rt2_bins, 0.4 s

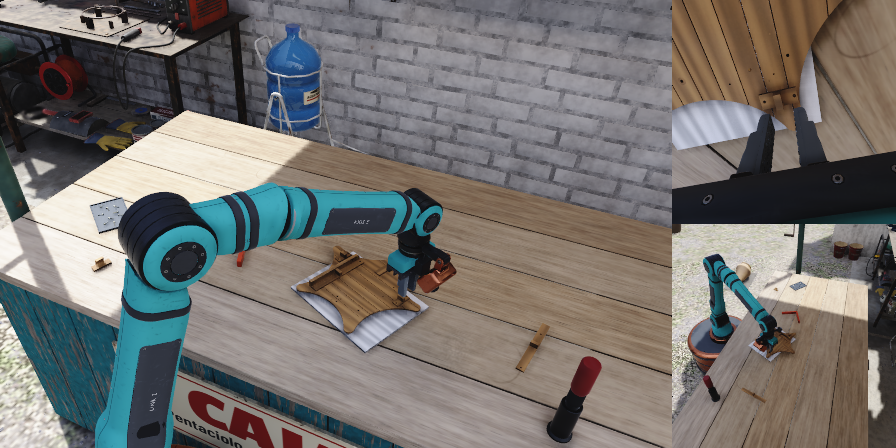R 665 -348 826, 1 0 -100, 91 -41 0, 22. Base. Camera -267 -566 1732, 73 32 -61, 41 -91 2

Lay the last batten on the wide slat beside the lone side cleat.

0 130 64 139 127 128 139 205 128 128 128
